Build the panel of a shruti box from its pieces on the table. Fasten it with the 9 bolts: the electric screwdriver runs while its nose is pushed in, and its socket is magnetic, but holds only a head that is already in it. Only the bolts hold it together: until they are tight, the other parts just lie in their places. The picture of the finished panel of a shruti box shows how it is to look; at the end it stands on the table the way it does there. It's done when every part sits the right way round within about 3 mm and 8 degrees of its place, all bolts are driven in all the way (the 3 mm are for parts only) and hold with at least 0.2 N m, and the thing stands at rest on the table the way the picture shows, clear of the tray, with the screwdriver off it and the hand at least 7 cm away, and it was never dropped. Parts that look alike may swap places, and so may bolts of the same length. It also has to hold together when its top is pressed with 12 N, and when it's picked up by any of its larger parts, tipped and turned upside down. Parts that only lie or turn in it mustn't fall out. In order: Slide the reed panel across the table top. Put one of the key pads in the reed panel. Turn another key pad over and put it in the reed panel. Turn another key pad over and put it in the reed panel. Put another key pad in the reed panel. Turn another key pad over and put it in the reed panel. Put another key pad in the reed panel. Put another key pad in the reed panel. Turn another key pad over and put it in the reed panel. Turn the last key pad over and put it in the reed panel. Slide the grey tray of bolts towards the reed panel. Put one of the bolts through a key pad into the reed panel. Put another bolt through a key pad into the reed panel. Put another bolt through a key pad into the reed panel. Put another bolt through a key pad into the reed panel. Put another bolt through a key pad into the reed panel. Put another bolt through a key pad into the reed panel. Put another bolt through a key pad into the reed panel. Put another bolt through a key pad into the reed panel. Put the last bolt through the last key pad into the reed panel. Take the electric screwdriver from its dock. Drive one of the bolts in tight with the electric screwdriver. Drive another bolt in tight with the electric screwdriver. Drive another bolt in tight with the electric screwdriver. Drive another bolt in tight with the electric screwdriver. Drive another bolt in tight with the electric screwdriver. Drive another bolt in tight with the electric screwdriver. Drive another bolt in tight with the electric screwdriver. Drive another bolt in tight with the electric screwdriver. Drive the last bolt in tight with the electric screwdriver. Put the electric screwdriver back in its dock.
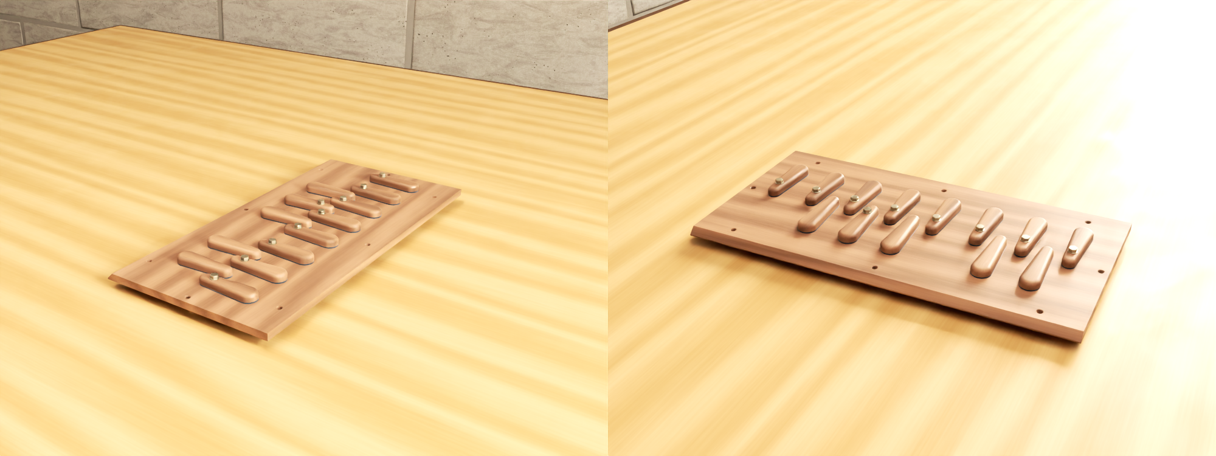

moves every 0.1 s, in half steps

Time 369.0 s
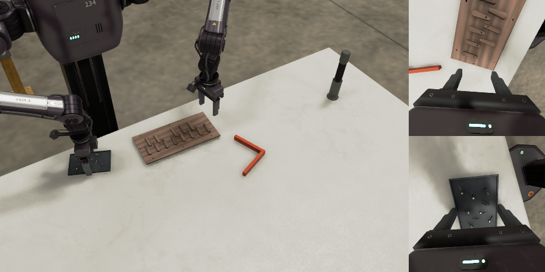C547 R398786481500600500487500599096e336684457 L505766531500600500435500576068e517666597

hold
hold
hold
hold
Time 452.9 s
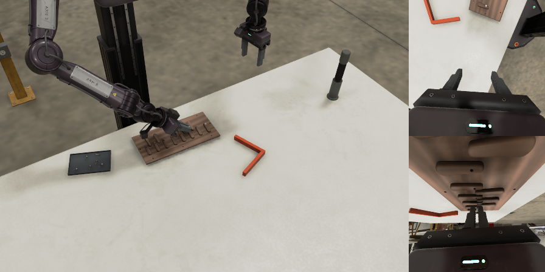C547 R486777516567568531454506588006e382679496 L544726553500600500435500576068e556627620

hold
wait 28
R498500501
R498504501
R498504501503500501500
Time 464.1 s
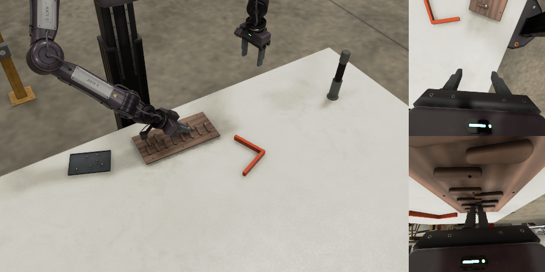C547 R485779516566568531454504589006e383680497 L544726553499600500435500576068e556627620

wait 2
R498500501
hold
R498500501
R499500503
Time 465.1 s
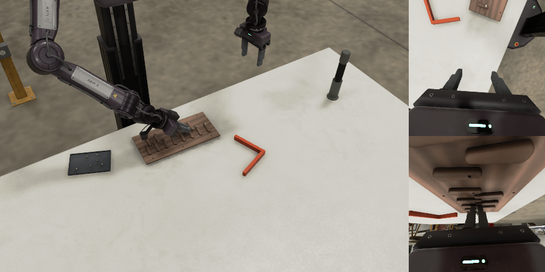C547 R485779516566568531454504589006e383680497 L544726553500600500435500576068e556627620

R496500500
R499500498
hold
R500502500
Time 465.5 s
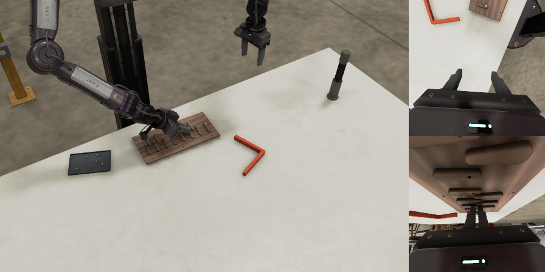C547 R485779516566568532454504588006e383680497 L544725554500600499435500576068e556627620

hold
R498504501
hold
R498498501500500500500
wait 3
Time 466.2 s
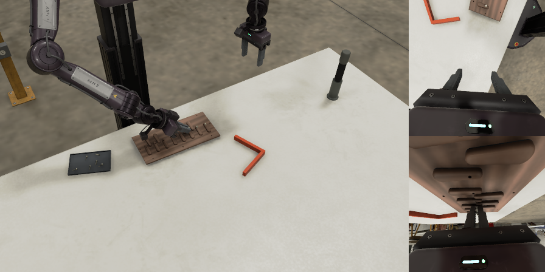C547 R486779516566568532454504588006e383680497 L544726553499600500435500576068e556627620

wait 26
R497498499
R497496499
hold
R498500501498500501500
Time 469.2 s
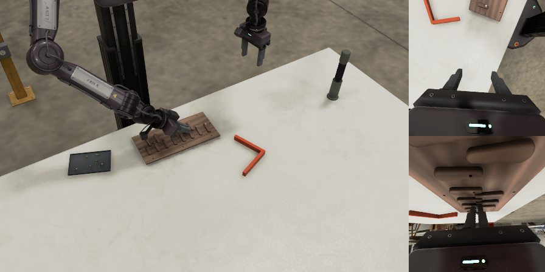C547 R486778516566568532454504588006e383680497 L544726553500600500435500576068e556627620

hold
R498500501
hold
R496502502
hold
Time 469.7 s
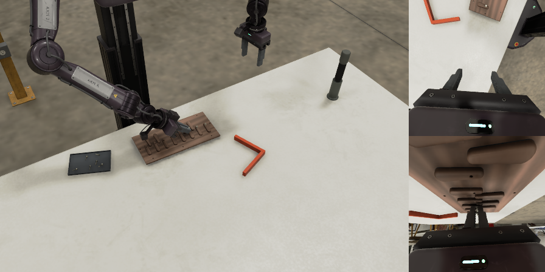C547 R486779516566568531454505588006e383680497 L544726554500600500435500576068e556627620

hold
R496498502
R496498500
R497498499
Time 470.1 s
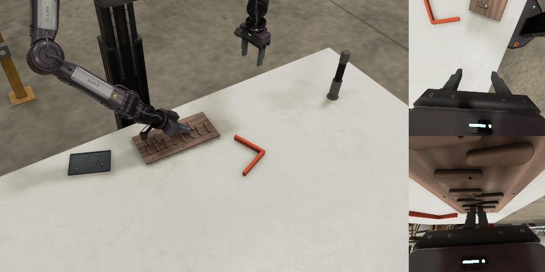C547 R485779516566568531454505588006e383680497 L544726553500600500435500576068e556627620

R499498498
R500498500
R501498502
R499500503
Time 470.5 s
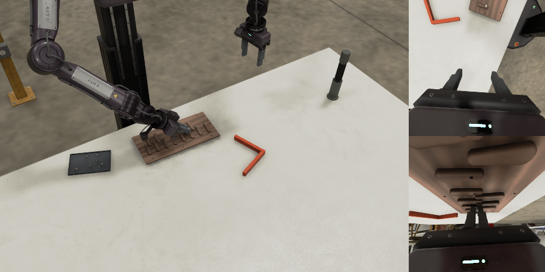C547 R486779516566568531454504588006e383680497 L544726553500600500435500576068e556627620

R496500502
R496502502
hold
hold
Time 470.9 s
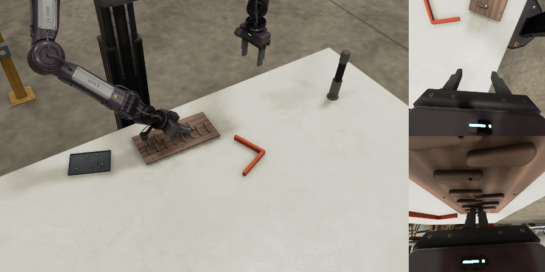C547 R486780516566568531454505588006e383680497 L544726554500600500435500576068e556627620

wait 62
R497498499500500500515
R497498499500500500506
hold
hold
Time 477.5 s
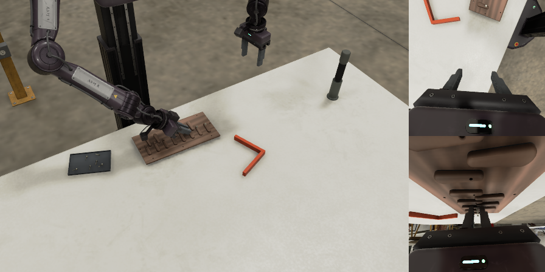C547 R486780516566568531454504588015e383680497 L544726554500600500435500576068e556627620

hold
hold
hold
R498488501
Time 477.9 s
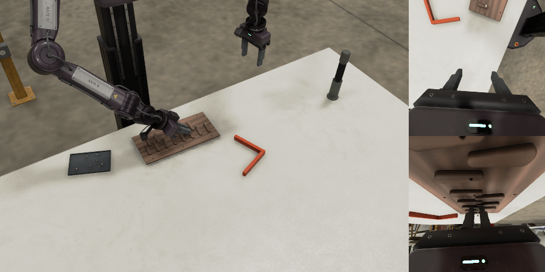C547 R486780516566568531454504588012e383680497 L544726554500600500435500576068e556627620

R498474501499500498509
R484456494495500504500
R464442486491500513500
R439458470481498525500
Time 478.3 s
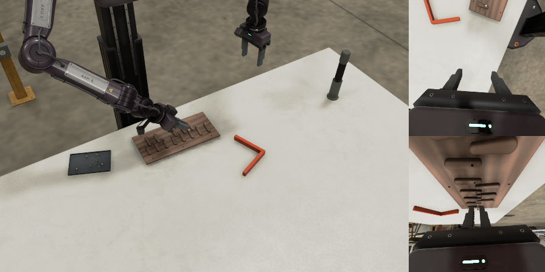C547 R482771514563572528453506588014e377675493 L544726553499600500435500576068e556627620

R413490458472498538500
R400506449468496544500e490454474
R394510447466496545500
R394510447467496547500
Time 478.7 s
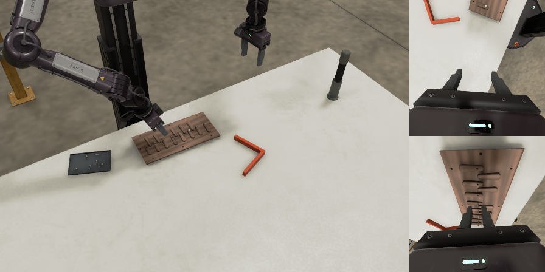C547 R462770503537593510449511585021e373665488 L544726553500600500435500576068e556626620

R393508449470496548500e516474483
R392506448470494548500
R391506448471494550500
R391504448471496550500
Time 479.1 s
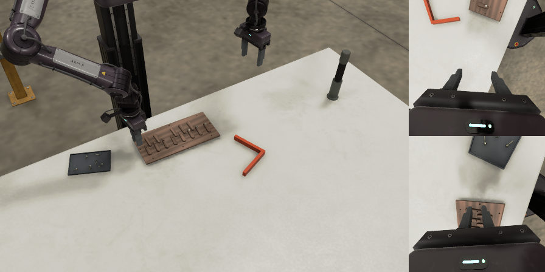C547 R438771492502599488442510581021e375661485 L544726553500600500435500576068e556627620

R391504448473496551500e543502497
R392504448473496551500
R398504449475496550500
R420516463482498540500
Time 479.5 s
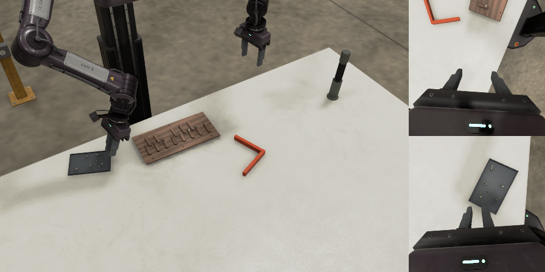C547 R415772480467589469436503577021e383663485 L544726553500600500435500576068e556627620

R449532478487498524500
R473538491493498512500
R488536499
R496524502
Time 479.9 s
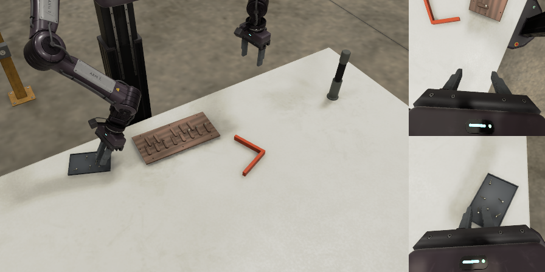C547 R409780477457583463435500576021e389668488 L544726553500600500435500576068e556627620

hold
hold
hold
hold
hold
R498500501
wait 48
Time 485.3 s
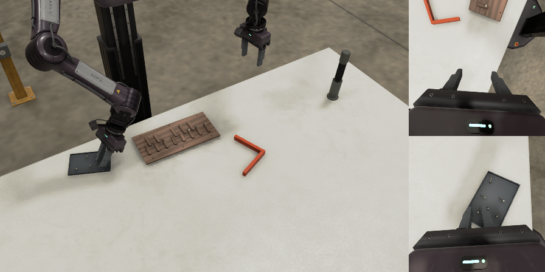C547 R408781477457583463435500576021e389669489 L544726553500600500435500576068e556627620

R498502501500502500500
R498506501
R496508502500502500500
R495510503502502499500
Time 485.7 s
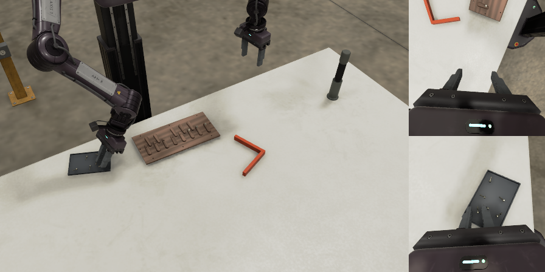C547 R408783477457583464436500577021e390670489 L544726553500600500435500576068e556627620

R495510503502502499500
R496508500
hold
R498504501500502500479
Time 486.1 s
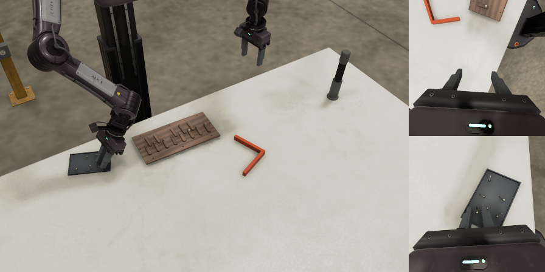C547 R408784477456583465437500578021e390670490 L544725554500600499435500576068e556627620

hold
hold
hold
hold
